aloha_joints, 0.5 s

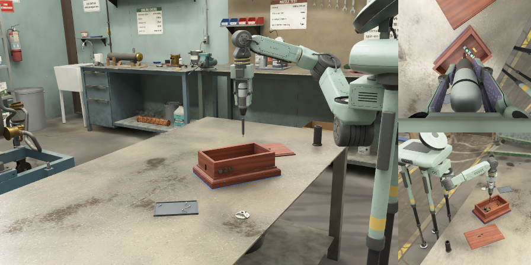R joints 61 118 -68 94 -59 108 119, 673 -51 1060, -1 -1 -100, -97 -24 1, 35. Torso joints 586. Base. Camera -55 1309 1359, 55 -79 -27, -82 -57 -3
[1.065, 2.054, -1.192, 1.639, -1.038, 1.885, 2.080, 0.29, 0.586, 0.000, 0.000, 0.000]

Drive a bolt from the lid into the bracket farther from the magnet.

[0.819, 1.996, -1.277, 1.630, -1.107, 1.823, 1.967, 0.00, 0.586, 0.000, 0.000, 0.000]
